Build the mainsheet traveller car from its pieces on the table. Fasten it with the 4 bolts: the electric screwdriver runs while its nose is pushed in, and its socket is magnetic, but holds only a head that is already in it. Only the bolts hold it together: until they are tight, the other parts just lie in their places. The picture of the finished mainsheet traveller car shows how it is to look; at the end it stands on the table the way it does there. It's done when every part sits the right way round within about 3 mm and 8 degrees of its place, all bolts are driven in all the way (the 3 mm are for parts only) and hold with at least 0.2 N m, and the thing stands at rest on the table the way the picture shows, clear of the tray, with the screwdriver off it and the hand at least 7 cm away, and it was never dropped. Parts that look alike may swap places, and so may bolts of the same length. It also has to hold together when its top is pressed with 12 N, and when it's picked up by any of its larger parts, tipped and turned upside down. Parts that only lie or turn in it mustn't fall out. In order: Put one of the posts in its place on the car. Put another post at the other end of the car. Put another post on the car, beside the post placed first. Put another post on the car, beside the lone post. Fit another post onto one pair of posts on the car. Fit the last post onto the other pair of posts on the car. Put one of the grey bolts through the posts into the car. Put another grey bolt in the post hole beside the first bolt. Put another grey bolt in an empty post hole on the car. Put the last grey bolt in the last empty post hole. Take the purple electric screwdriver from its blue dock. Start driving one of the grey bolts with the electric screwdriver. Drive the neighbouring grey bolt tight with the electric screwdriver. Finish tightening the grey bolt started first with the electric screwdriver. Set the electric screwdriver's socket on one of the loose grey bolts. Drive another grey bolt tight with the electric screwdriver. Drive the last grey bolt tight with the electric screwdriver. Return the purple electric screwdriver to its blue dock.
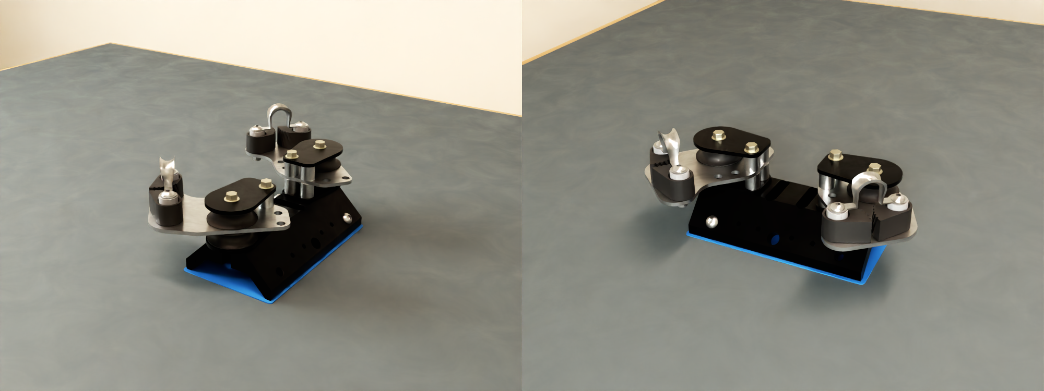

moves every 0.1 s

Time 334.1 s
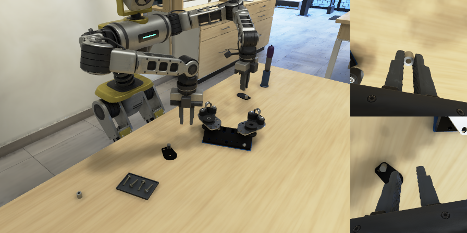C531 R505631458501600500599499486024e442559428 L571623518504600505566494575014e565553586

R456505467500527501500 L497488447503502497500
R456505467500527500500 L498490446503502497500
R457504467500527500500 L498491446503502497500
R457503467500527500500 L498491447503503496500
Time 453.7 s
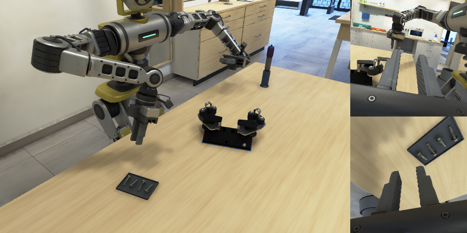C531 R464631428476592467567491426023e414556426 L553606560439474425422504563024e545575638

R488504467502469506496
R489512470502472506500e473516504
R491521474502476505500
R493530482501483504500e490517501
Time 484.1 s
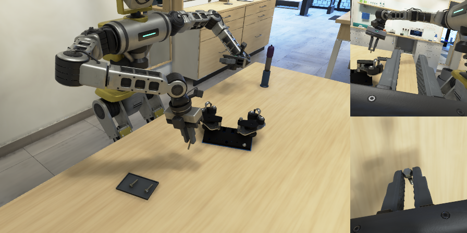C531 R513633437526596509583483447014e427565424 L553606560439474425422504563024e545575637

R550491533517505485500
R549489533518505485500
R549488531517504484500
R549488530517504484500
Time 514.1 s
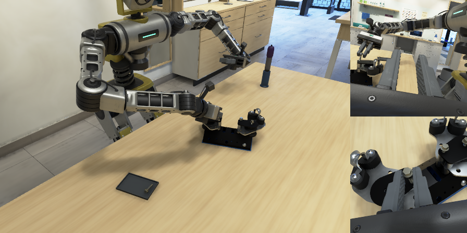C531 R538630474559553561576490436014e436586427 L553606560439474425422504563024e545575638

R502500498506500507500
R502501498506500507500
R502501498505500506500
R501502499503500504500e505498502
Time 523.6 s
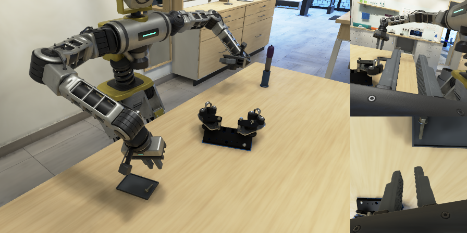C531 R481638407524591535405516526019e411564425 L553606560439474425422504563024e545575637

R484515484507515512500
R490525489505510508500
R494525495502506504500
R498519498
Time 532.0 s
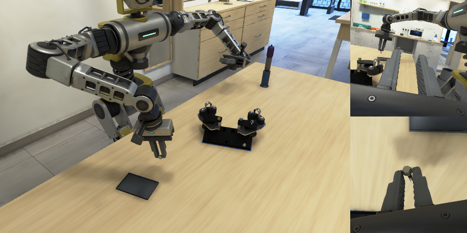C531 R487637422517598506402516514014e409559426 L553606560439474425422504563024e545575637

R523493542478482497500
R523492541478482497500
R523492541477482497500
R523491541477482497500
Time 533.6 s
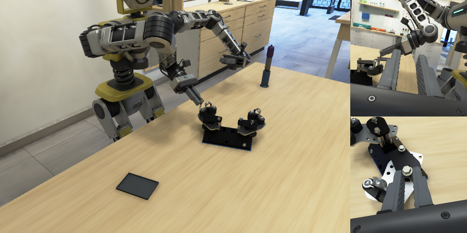C531 R522625486559553440436486424014e484550462 L553606560439474425422504563024e545575637

R500510502499499500500
hold
hold
hold
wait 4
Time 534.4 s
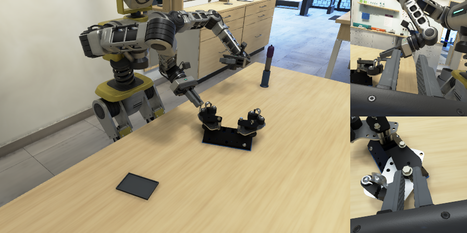C531 R522627486560553440437485424014e486552463 L553606560439474425422504563024e545575637

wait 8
R502500499
R505500496
R508500493
R511500490e496495497
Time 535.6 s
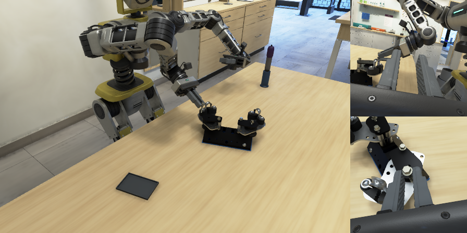C531 R523627484560553440437485424014e485551462 L553606560439474425422504563024e545575637

R513500489
R514500489
R512501491
R508503494
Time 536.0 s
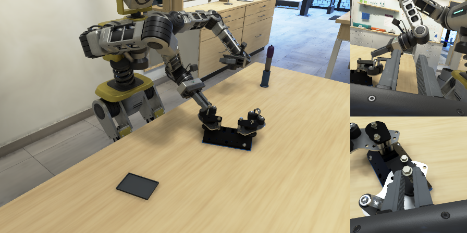C531 R529627480560553440437485424014e483550460 L553606560439474425422504563024e545575637

R504504497
R501504499
R500503500
R500503500
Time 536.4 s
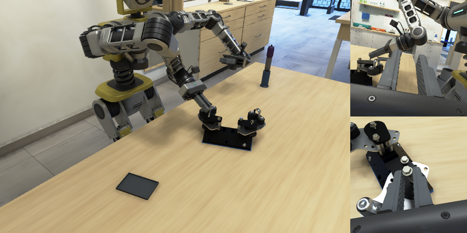C531 R530628479560553440437485424014e483551460 L553606560439474425422504563024e545575637

R500502500
R500502501
R500502501
hold
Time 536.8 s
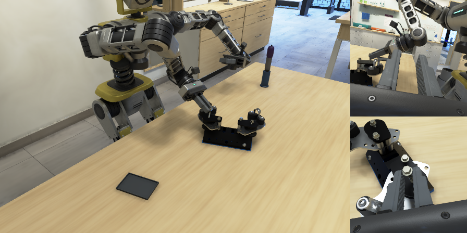C531 R530629479560553440437485424014e484552460 L553606560439474425422504563024e545575637

R500501500
R501501501
R501501501501500499500
R500500500504500497500
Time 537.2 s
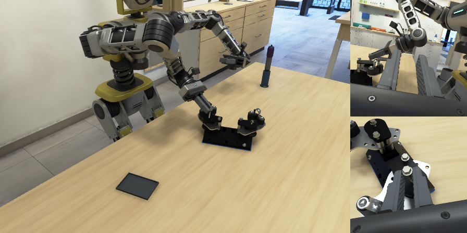C531 R530630480560553440437486424014e484552461 L553606560439474425422504563024e545575637

R498500498507500495500
R498500498508500494500
R498501498507500494500e494500491
R499502498506500495500
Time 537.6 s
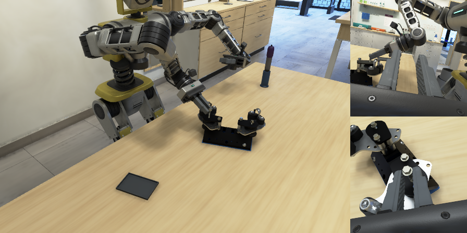C531 R530630479564554446436499423014e481553456 L553606560439474425422504563024e545575637

R499502498504500496500
R499502499
R500502500
hold
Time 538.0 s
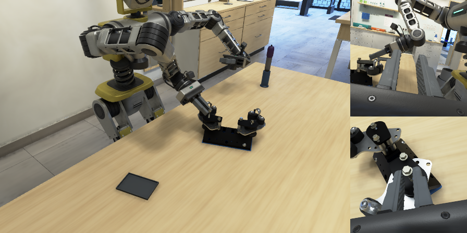C531 R529631478566554448436504423014e480553454 L553606560439474425422504563024e545575637

hold
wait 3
R500501500
R500503500
R500505500
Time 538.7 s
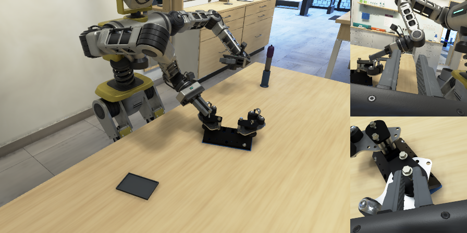C531 R530632478566554448436504423014e481554455 L553606560439474425422504563024e545575637

R500506500
R500505500
hold
hold
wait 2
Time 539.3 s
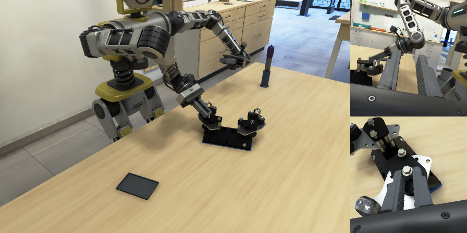C531 R530633478566554448436504423014e481555455 L553606560439474425422504563024e545575637

R500500500501500500514
R500500500501500500505
hold
hold
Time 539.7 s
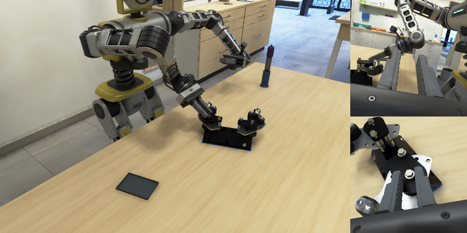C531 R530633478566554448436505423019e481555454 L553606560439474425422504563024e545575637

hold
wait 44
R500497500 L500498500
R500491500e501491502 L500491500e500492500
R500485500 L500484500e501484499
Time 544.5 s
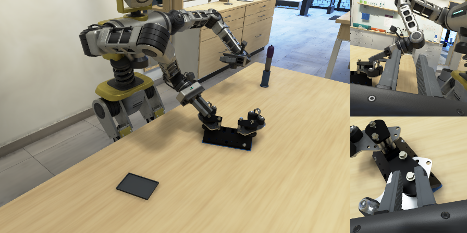C531 R530630478566554448436505423019e481554454 L553603560439473425422504563024e545573637

R500483500 L500483500
R500488500e501488501 L500489500e501488499
L500495500
hold
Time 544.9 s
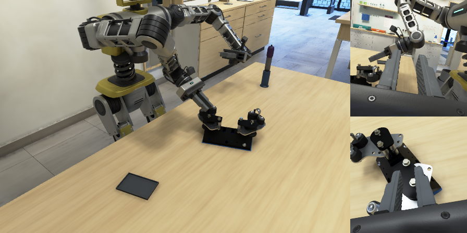C531 R529626478566554448436505423019e481548455 L553599560439474425422504563024e545568637

hold
hold
hold
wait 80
R499498500 L500498500
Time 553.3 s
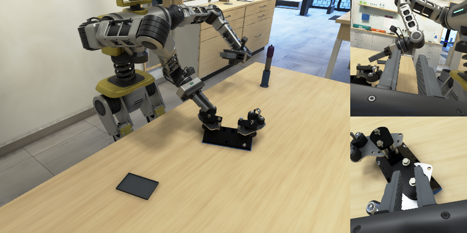C531 R530626478566554448436505423019e481548455 L553599560439474425422504563024e545568637

R499493500 L500492500
R499486498500501500500 L501485501501500499504
R497478494501502501500 L503478505505499499500
R492476486504503503500 L506477510510497498505
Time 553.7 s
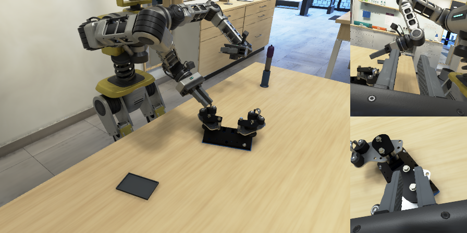C531 R529619477565556448435505424019e478544453 L554592561439478424421501562029e543564640

R484484475509506505500e467478475 L510487519516494496500
R477493466512509507500 L514498526522492494504
R473499462514510509500 L518503533526491493500e473473515
R472501461515510509500e447491470 L519504536529490493504
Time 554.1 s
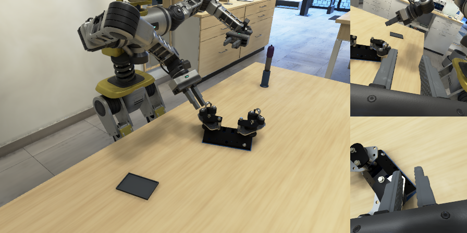C531 R519617462551572452425510435019e461537440 L561591573449511415414489550037e533552646

R472501460515511509500 L521504535530490493500e477475509
R472501458515511510500e443507474 L524505533530490493504
R472502457515511510500 L529506530529490493500
R472501455515511510500 L533506527529490492504
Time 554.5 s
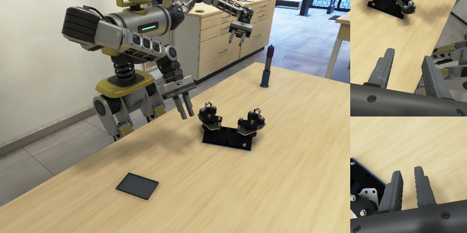C531 R507617444533587463414512450019e437538429 L571593587465552422406481530045e525542648

R473500457514511510500 L538505525530490492500
R473500458514511509500e461514494 L543504522530490493504
R472501458515511509500e466520494 L548502517529490493500
R473501461514510509500 L547501512527491493504
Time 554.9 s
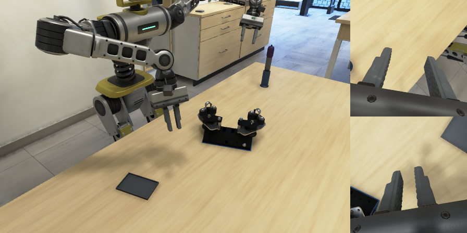C531 R495617426516597480406509468019e419544426 L590594596482584448402483507053e530539645

R479500471511507507500 L539501509522493494500
R486500480508505505500 L531502506517494496500
R488499483506505505500 L527501505514495496500
R489499483505505505500 L527500506514495496503
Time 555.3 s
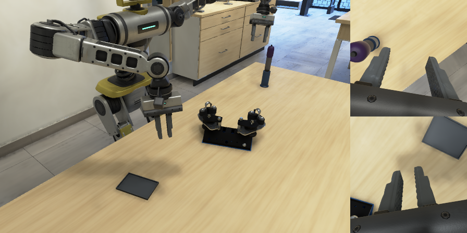C531 R489617417507599491403504476019e415546426 L604594599491595470401489495056e540543639

R490499484505504504500 L528500506514495496500
R490499486505504503500 L528500505514495497500
R491498487505504503500 L527499505514495496500
R493498489504503503500 L526500504514496496500
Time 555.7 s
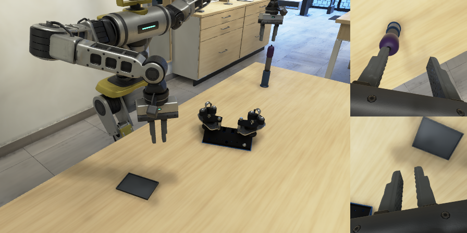C531 R485616411502600498402501482019e415547426 L615594601497599490401496486056e547536629

R496499492503502502500 L524502504512496496500
R498500496 L515507502508497498505
L506509501
L501507501
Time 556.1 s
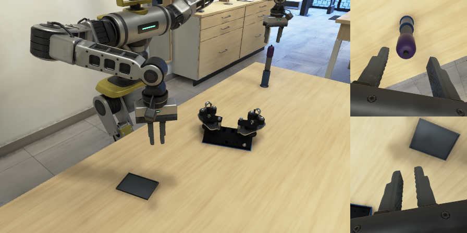C531 R484616409500600500401500483019e415547426 L621597602499600500402499482056e552533620

hold
L500501500500500499505
L500500500500500500505
L500500500500500500497
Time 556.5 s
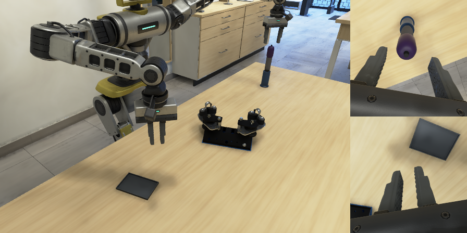C531 R484616409500600500401500483019e415547426 L621597602499600500402499482058e552534621

L500500500
hold
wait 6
L500501500
L501505501
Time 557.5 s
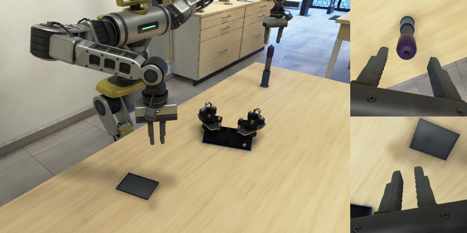C531 R484616409500600500401500483019e415547426 L621597602500600500402500482058e552534621

L501510502
L501517502
L501523502
L501527501
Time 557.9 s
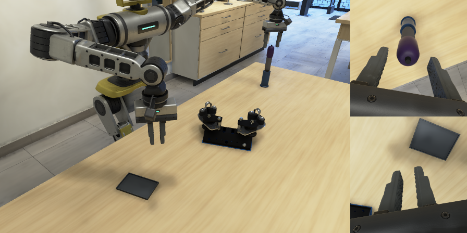C531 R484616409500600500401500483019e415547426 L621604603500600500402500482058e553536621

L501528500
L501527500
L501525500
L500520500
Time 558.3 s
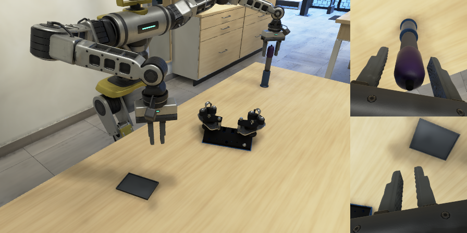C531 R484616409500600500401500483019e415547426 L622616603500600500402500482058e555540620

L499514500
hold
L500502500
hold
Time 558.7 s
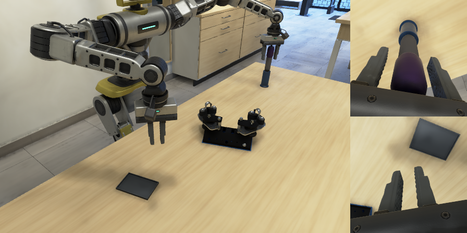C531 R484616409500600500401500483019e415547426 L621619603500600500402500482058e555542620

L500500500500500500460
L500499500500500500460
L500499500500500500460
L500500500500500500490
L500500500500500500490
L500500500500500500490
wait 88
L500497500
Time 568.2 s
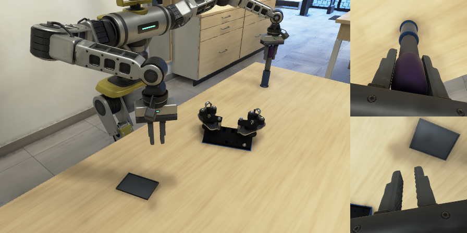C531 R484616409500600500401500483019e415547426 L622619603500600500402500482034e555541620

L500492499
L500481499
L501466499
L501455500
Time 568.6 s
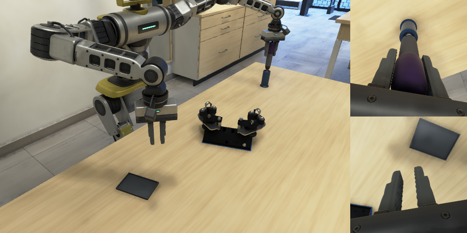C531 R484616410500600500401500483019e415547426 L622612603500600500402500482034e554539620

L499449499
L492454499497501502500
L479467501490503504500
L470484503485505506500
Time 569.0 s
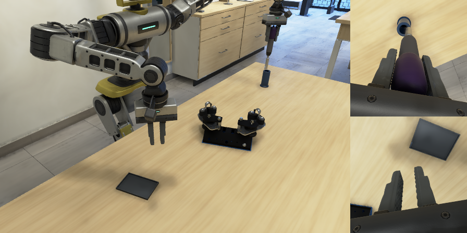C531 R484616409500600500401500483019e415547426 L618594603497600493401496484034e549534624

L470498501485506506500e484527533
L473506498486506506500
L475508496487505506500e488526522
L474508490487507505500e489518517
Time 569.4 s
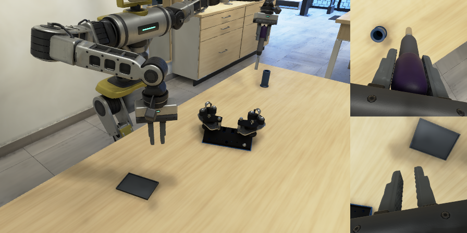C531 R484616410500600500401500483019e415548426 L606595603488596473401486494034e543545637

L473511474486511504500
L474514458485514504500
L478513450486515503500
L482512448487515502500e513551493
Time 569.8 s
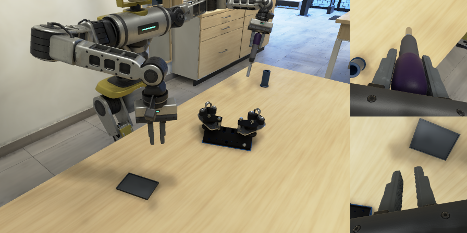C531 R484616409500600500401500483019e415548426 L595600587476588458403482516034e542554639

L483511448488515501500
L483509447488515500500
L482507447488516500500
L481504447488516499500
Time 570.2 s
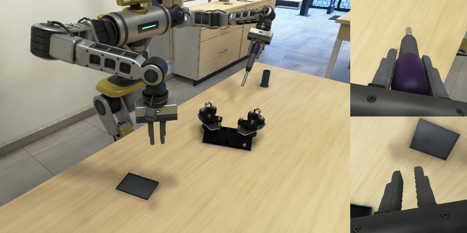C531 R484616409500600500401500483019e415547426 L588605565465579450410486541034e549577631

L480502449489517498500
L479499450490518498500
L478495450490519497500
L477491451491519496500
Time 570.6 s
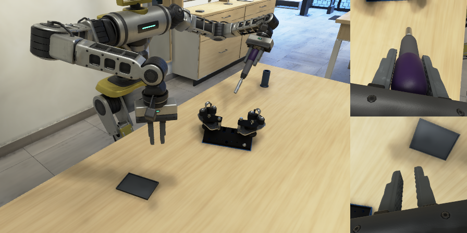C531 R484616409500600500401500483019e415547426 L579605543454573450424497565034e554588617

L477488453491520495500e515505465
L477485455492520494500
L477483456492520493500e514493465
L476482457492520492500
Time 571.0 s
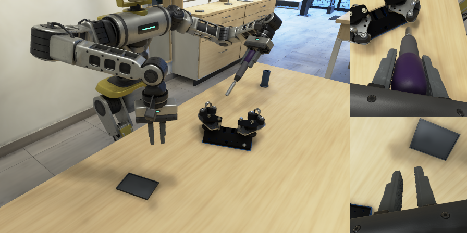C531 R484616409500600500401500483019e415548426 L569599523447573457447511584034e561588601

L475482458492521492500e511486461
L474483457493522492500
L473484458494523489500e508479456
L471487461495524487500e505475458
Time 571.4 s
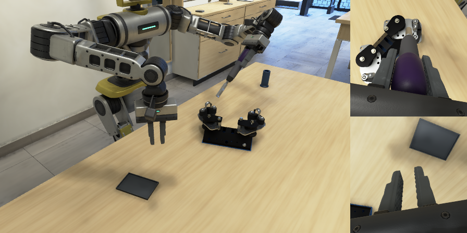C531 R484616409500600500401500483019e415548426 L558593505445577468480525595034e565582583

L472488466496525484500e503471460
L474492471497526483500e500468462
L476495476499526481500e497468465
L477497480500525480500e494467468
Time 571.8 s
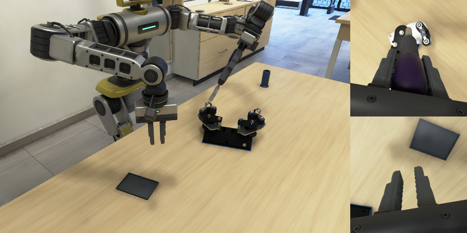C531 R484616409500600500401500483019e415547426 L547589491457589485524528593034e565569566

Re501498500 L477500483501524480500e492467472
L478501484500524480500
L480501486501522480500e488475474
L483498486501520482500e487471477
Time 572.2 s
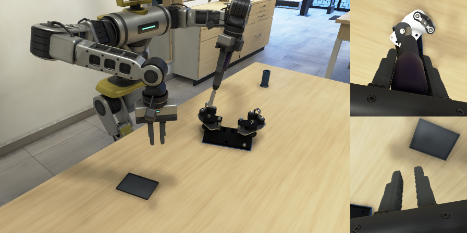C531 R484616409500600500401500483019e415547426 L538590484483598497561513578034e561556554

L487499489501516486500
L491501491500512490500
L495506495500507494500
L498507498500503497500
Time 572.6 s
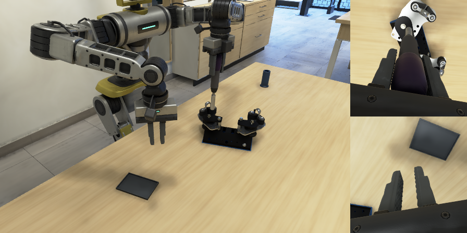C531 R484616409500600500401500483019e415547426 L533591480499600500576501565034e557551547

L499504500500501499500
hold
hold
hold
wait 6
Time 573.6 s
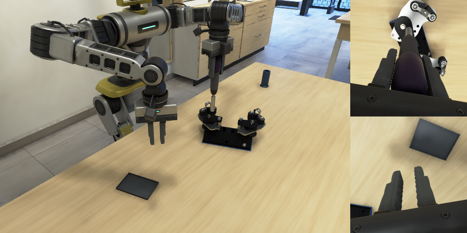C531 R484616409500600500401500483019e415547426 L533592480500600500576500565034e557551547

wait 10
L499500499
L497501498
L495501496
L494501495
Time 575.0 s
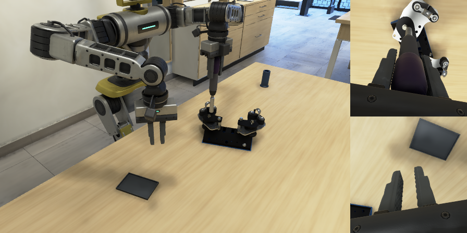C531 R484616409500600500401500483019e415547426 L532593479500600500576500565034e556552546

L494501495
L495502496
L497502497
L499503499
